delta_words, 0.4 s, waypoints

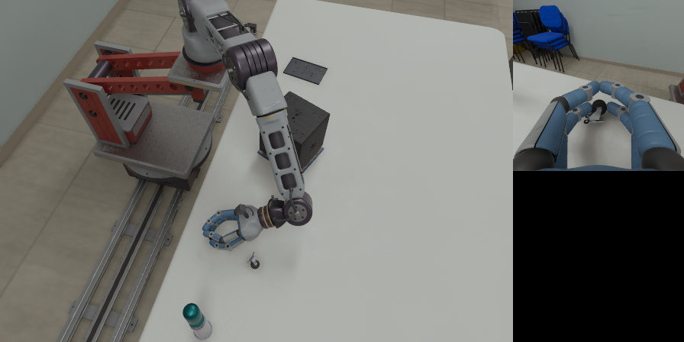R -125 948 408, -92 36 -13, -14 1 99, 0, tips 18 -4 147, 18 8 147, -18 19 147, -18 -18 146. Base. Camera 1001, 0 84 54, 100 0 0

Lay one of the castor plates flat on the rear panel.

R down 4 tipaway 0t500503499i500494498m500494499r500506498
